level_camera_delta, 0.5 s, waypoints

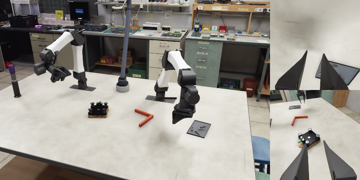R -418 554 1459, 74 33 -59, -57 -17 -81, 37. L 203 694 1137, -4 100 -6, 44 7 90, 34. Camera 777, 0 41 91, 100 1 0

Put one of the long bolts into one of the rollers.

R501501500500500500500 L600500520505440500500
